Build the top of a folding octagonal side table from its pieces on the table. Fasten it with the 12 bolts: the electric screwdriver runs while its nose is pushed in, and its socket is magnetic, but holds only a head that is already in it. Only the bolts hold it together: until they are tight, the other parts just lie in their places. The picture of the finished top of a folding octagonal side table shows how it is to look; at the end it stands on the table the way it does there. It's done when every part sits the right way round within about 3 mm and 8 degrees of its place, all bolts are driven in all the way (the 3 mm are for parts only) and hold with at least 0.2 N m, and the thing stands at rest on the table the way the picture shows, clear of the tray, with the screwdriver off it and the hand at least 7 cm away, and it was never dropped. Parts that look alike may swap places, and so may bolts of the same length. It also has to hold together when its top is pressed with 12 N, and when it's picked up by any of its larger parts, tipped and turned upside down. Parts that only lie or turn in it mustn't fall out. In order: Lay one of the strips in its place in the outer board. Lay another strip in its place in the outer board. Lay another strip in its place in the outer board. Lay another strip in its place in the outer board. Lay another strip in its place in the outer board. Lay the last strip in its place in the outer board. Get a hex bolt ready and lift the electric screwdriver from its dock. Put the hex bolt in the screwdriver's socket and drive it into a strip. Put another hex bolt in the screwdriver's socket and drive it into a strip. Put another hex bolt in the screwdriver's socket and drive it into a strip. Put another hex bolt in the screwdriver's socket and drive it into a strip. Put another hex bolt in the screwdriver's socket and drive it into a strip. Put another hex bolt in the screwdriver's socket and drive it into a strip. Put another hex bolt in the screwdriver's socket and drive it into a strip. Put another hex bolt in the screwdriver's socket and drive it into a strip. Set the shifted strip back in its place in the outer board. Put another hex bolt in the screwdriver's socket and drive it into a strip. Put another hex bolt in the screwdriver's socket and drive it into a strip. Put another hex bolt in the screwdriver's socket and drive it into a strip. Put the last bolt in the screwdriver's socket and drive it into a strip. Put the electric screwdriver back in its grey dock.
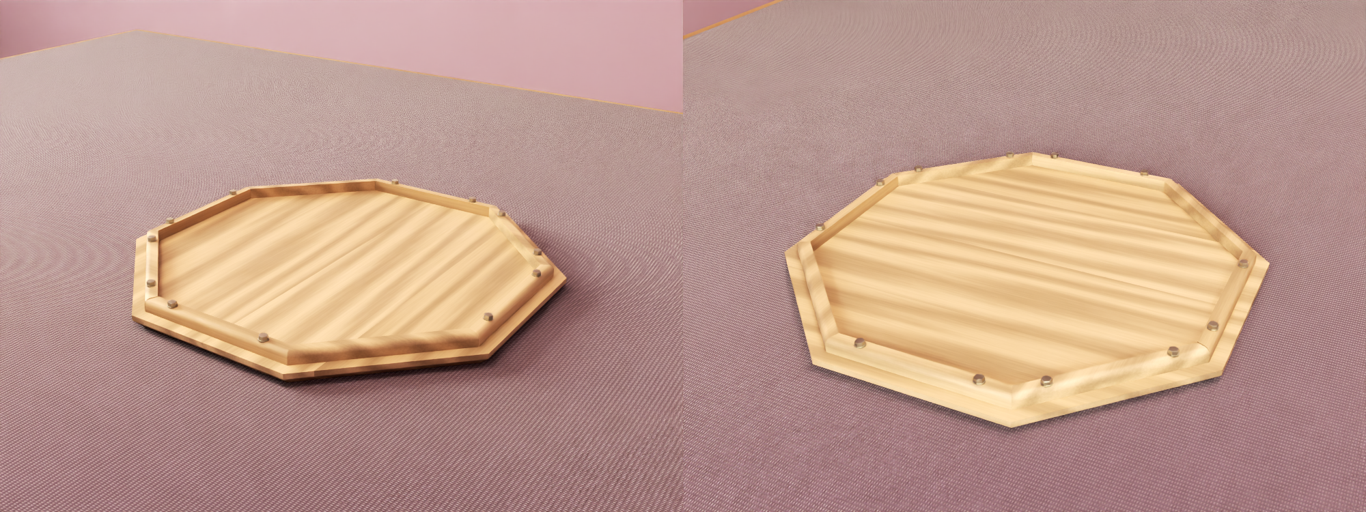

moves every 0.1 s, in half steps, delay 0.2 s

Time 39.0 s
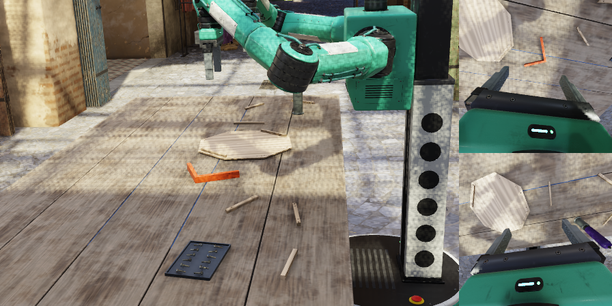C518 R516572770500600500515500599110e546556848 L490572652500600500485500401110e540557585

R503498501 L503498501
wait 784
R501500502
hold
R504500502e502496503 Le502490499
L501500502e502482496
L504500502e504480495
R503500501 Le504480495
Le504480495
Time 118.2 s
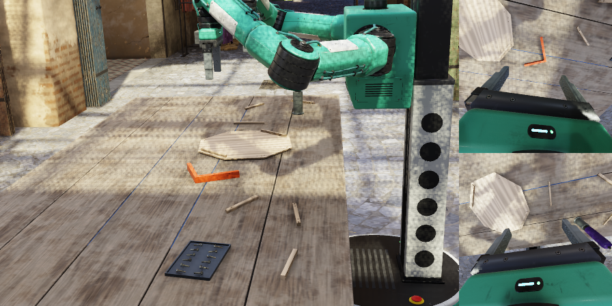C518 R516572770500600500515500599110e546555849 L489572652500600500485500401110e541555585

Le504476495
Le506474494
Le506472494
Le505472497
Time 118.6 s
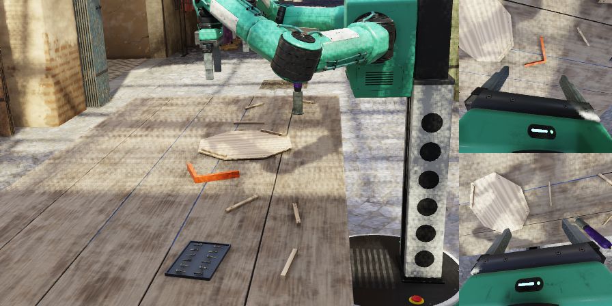C518 R516572770500600500515500599110e547550851 L490572652500600500485500401110e543548583

Le503474498
Re504488502 Le503474498
Re505484504 Le503474498
L503496501e502476499
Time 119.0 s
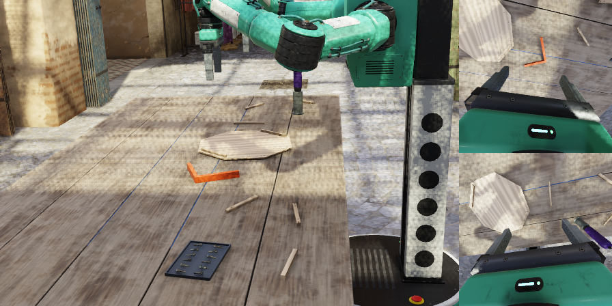C518 R516572770500600500515500599110e548547852 L490573653500600500485500401110e544542582

R503498501
Re503490501 Le500486500
hold
hold
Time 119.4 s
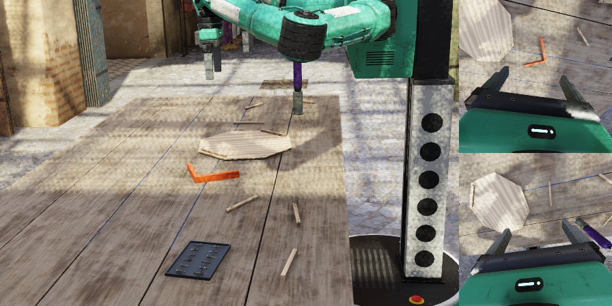C518 R516572770500600500515500599110e549544852 L490572652500600500485500401110e545538581

hold
hold
hold
hold
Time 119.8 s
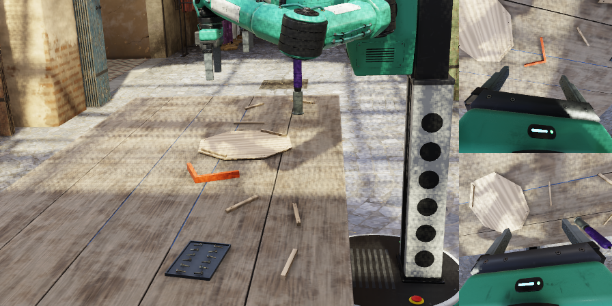C518 R516572770500600500515500599110e549544853 L490572652500600500485500401110e545538581

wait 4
B498507500
B493519500
B487532500
B483544501
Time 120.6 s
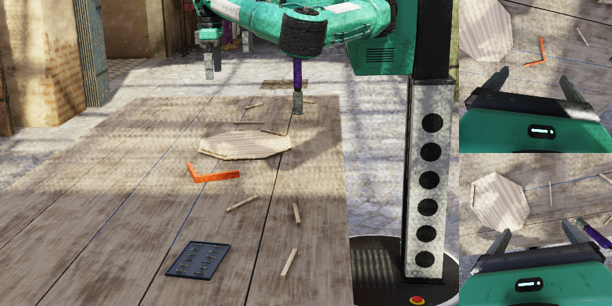C518 R516572769500600500515500599110e549544851 L490572651500600499485500401110e545538580

B481551501
B480554501
B481552501
B483546501
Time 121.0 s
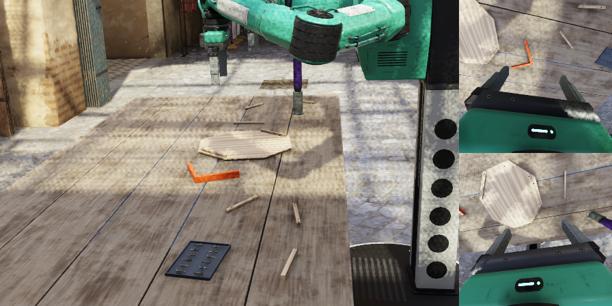C518 R521571747500600500515500599110e553544833 L495572629500600500485500401110e550538561

B486536501
B491522501
B497509500
hold
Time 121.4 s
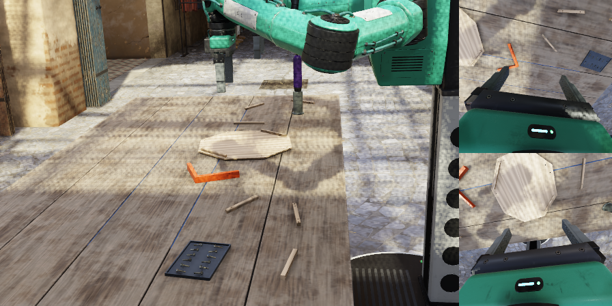C518 R525571727500600501515499599110e558544810 L499572609500600501486501401110e555538538

hold
hold
hold
hold
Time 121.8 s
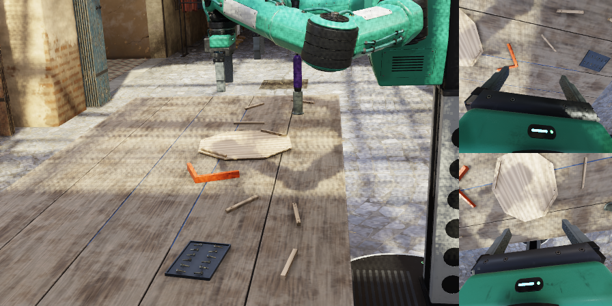C518 R524572728500600500515500599110e558544810 L499572610500600500485500401110e555538538

hold
hold
hold
hold
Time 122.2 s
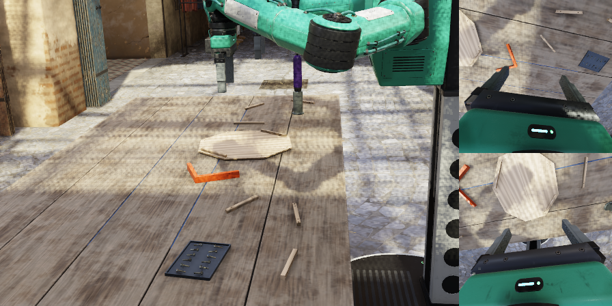C518 R525572727500600500515500599110e558544810 L499572609500600500486500401110e555538538

hold
hold
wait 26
R503498505500500500460 L502500503500500500460
R501498513500500500460e509492511 L500504512503498501460
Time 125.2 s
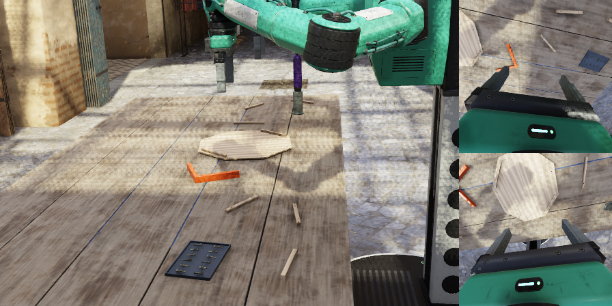C518 R525572727500600500515500599110e558544810 L499572609500600500486500401110e555538538

R500500531500502500460e522478524 L500510526507496503460
R501498551500504500460e540462541 L502518546509494504460
R502498572500506500460e554462553 L502524564514492503467e478520518
R500500592498508501462 L501530582519490505500
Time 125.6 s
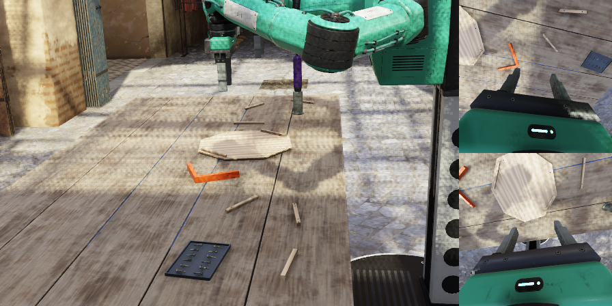C518 R524572730500600500515500599070e560541812 L498574612499600502487502401057e554538538

R499502604500508500500 L500536592524488504500
R496500611500508500500 L496534596525486506500
R496500611500508500500 L496536596525486506500
R495500609500508500500 L496536596524488504500e470528531
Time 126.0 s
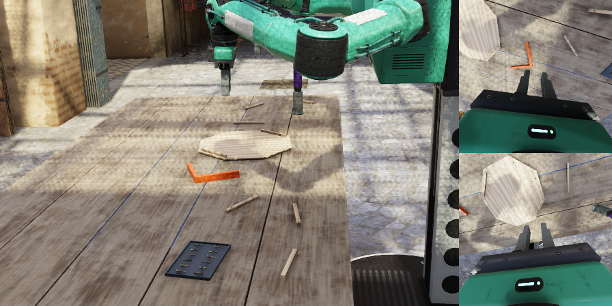C518 R524572752500600500521500598024e578537827 L498581631496598518495517402024e548544544

R494498605501508502500e561496530 L495536595525488503500
R493498606503508501500 L496538592525486503500
R492496609502508499500 L497538589525488503500
R495502609500508500500 L496538592525488503500
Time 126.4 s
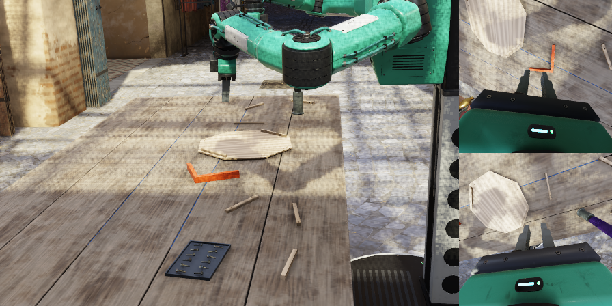C518 R522572776500600500527500596024e593537835 L496590652490593534504535406024e542551551

R498504610501508502500 L494536593527488502500
R504508606501510502500 L490536591526488500500
R514514602500510500500 L489536589524488501500e477546547
R522522599502510499500e550500512 L490540591524490501500
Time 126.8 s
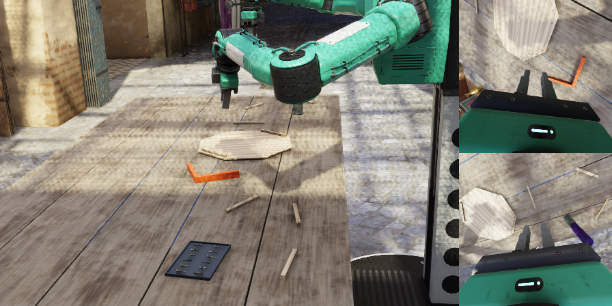C518 R520573797500600500532500595024e602537838 L495597670486587548511550414024e538559557

R529526595503510501500 L492542590523492500500
R535530591501510502500 L494542581521492499500
R542538587501510502500 L494540570517492501500
R551546582503510501500 L492532555513494502500
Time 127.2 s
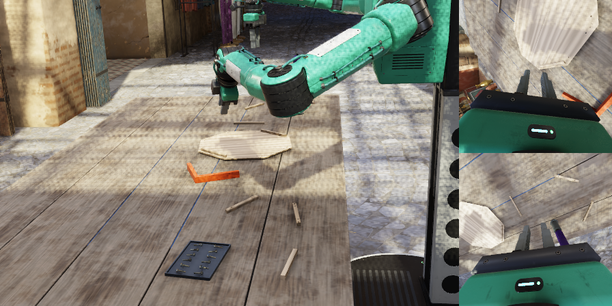C518 R525579822500600500540500592024e617537842 L493607692483576563518565426024e534571571

R559552572502510499500 L494526539
R563556560500508500500e560506502 L495518522
R564560550500508500500 L496508509
R566564542500508500500 L498502501
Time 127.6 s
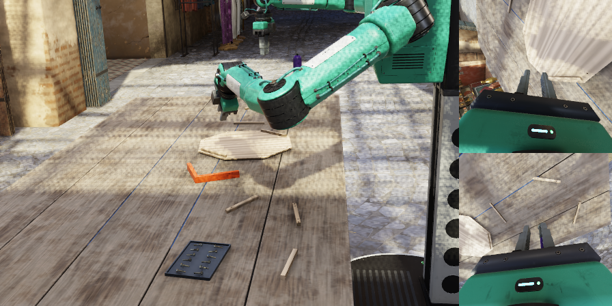C518 R535588838500600500546500589024e628537843 L491614703480571567520570432024e533577578

R568564538500508500500 L502498499503500501500e497494502
R570564537501508502500
R570564537501510502500 L501498497
R572568536500510500500
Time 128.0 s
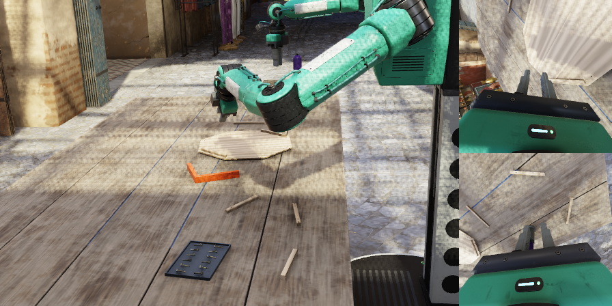C518 R548602848500600500551500586024e641537842 L491615704480571568520571432024e532578579

R573572537500508500500
R575574538500508500500
R574574536500508500500
R568570533500506500500e514500496
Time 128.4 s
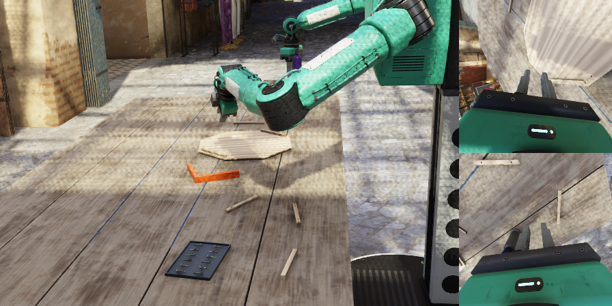C518 R566620858500600500557500582024e653532841 L491615704480571568520571432024e532578579

R556564529500506500500
R540554522
R523538514503502501500
R513526506
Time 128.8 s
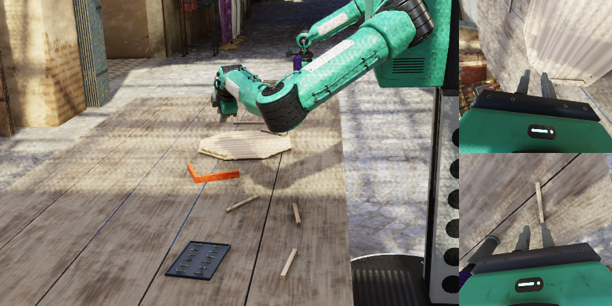C518 R579635865500600499561501579024e654532840 L491615704480571568520571432024e532579579

R506514501
hold
R502500499
hold
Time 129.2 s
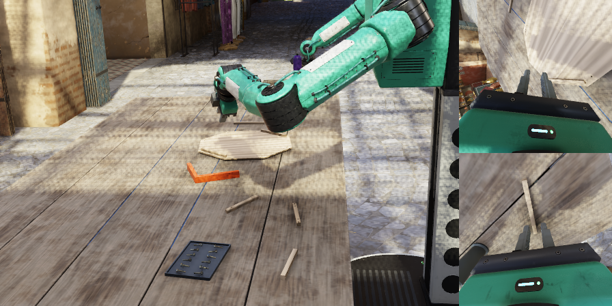C518 R581641867500600500562500579024e653533840 L491615704480571568520571432024e532579579

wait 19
R501498497
R497502495
R497508495
R500512496500502500500
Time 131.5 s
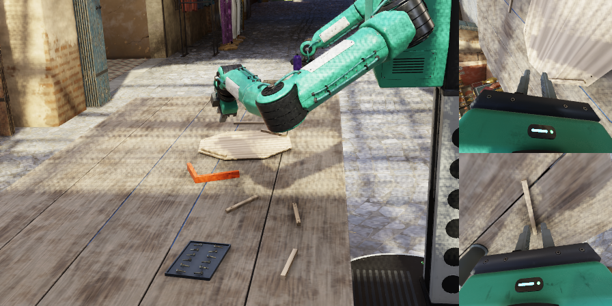C518 R581642866500600500562500579024e653533840 L491615704480571568520571432024e532579579

R502512496
R502510496
R502508496
R501506497
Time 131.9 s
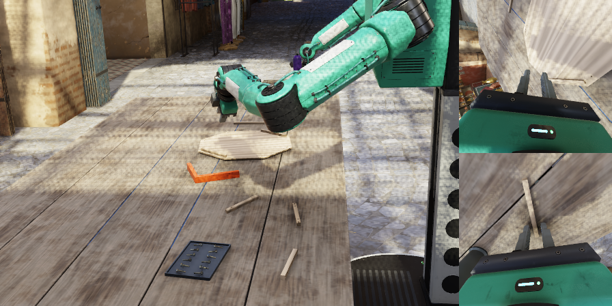C518 R581644866500600500562500578024e652534841 L491615704480571568520571432024e532579579

hold
hold
R501498497500500500476
hold
hold
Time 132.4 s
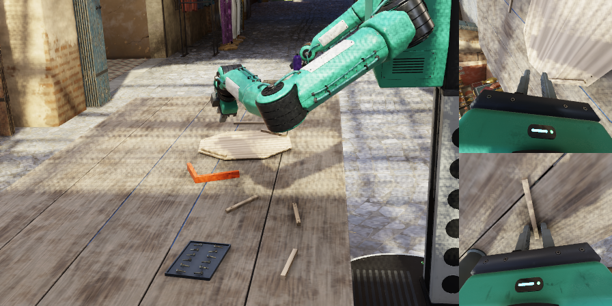C518 R581646866500600500562500578024e651534841 L491615704480571568520571432024e532579579

hold
hold
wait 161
R502492499
R502482499
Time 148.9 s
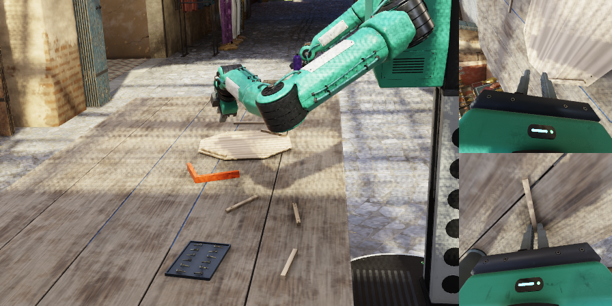C518 R580646866500600500562500578009e651534841 L491615704480571568520571432024e532579579

R501464497
R501444497
R500426496
R499410491
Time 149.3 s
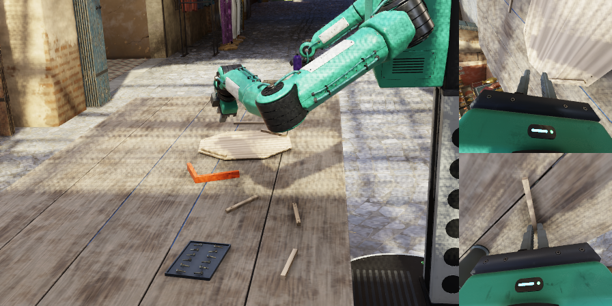C518 R580641866500600500562500578009e652533841 L491615704480571568520571432024e532579579

R495400489
R493394488
R492392486e525494491
R489394483
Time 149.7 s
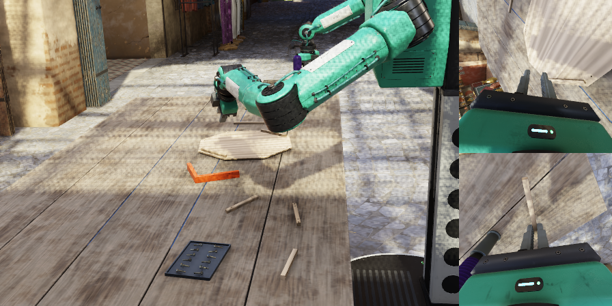C518 R579618864500600500562500578009e661527838 L491615704480571568520571432024e532579579

R486398481497502499500
R482402476497506499500
R475410464496512498500
R470420448493518497500
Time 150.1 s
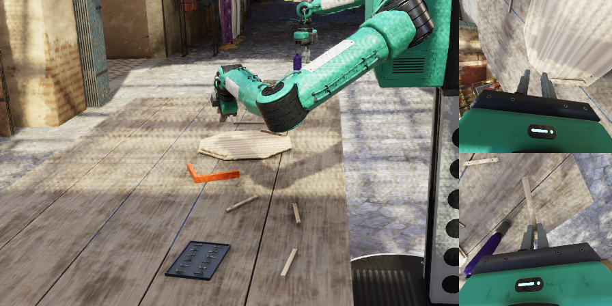C518 R576596860500600499564501577009e665526836 L491615704480571568520571432024e532579579

R462434434491524496500
R454446423490528495500
R452456415490534495500
R450466411489536493500
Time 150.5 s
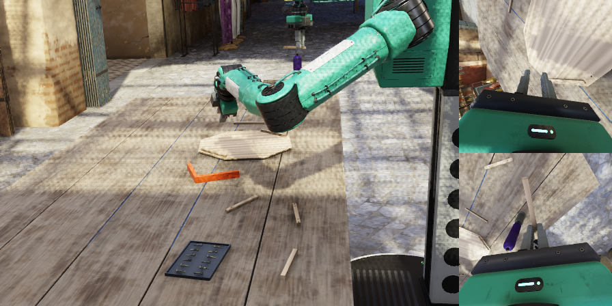C518 R568581847502600494576503565009e659529839 L491615704480571568520571432024e532579579

R448476412488536491500
R444482410488538491500
R442490411488538491500
R442496411488538489500
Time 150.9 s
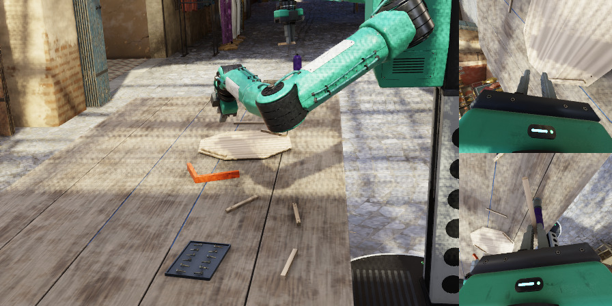C518 R556576828505599484591502541009e645535842 L491615704480571568520571432024e532579579

R444500410488538489500
R444500410488538489500e420524500
R446498409490538487500
R442496407490538485500
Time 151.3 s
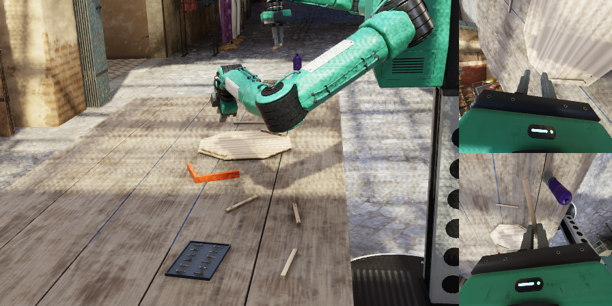C518 R545576811508597475599497517009e632540843 L491615704480571568520571432024e532579579

R441498409489538483500
R443502413489538483500
R447502415489538483500e422518480
R450500411491536482500
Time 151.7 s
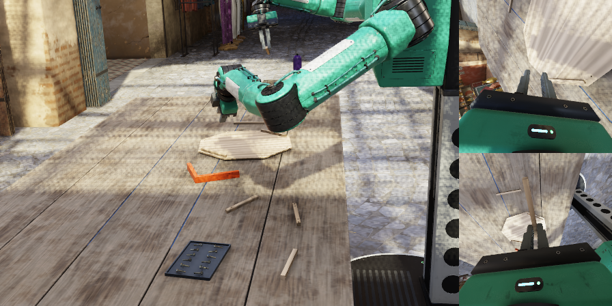C518 R530576789511593464597483486009e610547840 L491615704480571568520571432024e532579579

R449496410491536482500
R446498406493536481500
R446500409492534479500
R446498413491534478500
